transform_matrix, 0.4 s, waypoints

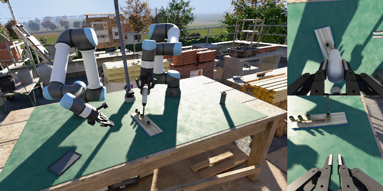R 489 -255 125, 0 69 -72, 100 1 0, 10. L 460 -12 277, 2 -14 -99, -11 -98 14, 32. Camera 1313 -317 676, -85 29 -43, 35 94 -5
right matrix: -0.004 1.000 -0.003 0.489 0.721 0.005 0.693 -0.255 0.693 0.001 -0.721 0.125; gripper: 0.010
left matrix: 0.994 -0.111 0.020 0.460 -0.107 -0.984 -0.141 -0.012 0.035 0.138 -0.990 0.277; gripper: 0.032

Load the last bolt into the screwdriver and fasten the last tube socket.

right matrix: -0.004 1.000 -0.003 0.489 0.721 0.005 0.693 -0.256 0.693 0.001 -0.721 0.125
left matrix: 1.000 0.000 0.023 0.453 0.000 -1.000 -0.021 0.005 0.023 0.021 -1.000 0.248; gripper: 0.022
